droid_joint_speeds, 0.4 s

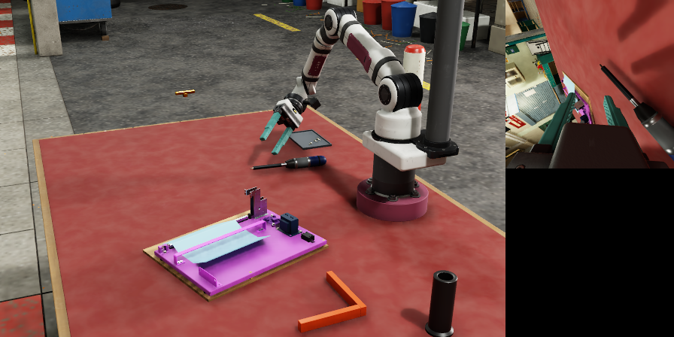R joints 87 61 85 14 102 -69, 192 -323 840, 69 56 -46, -59 6 -80, 45. Camera 795 1218 1456, -31 -87 -38, -94 34 -2

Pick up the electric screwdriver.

[0.32, -0.10, 0.48, 0.42, -0.22, 0.67, 0.44]
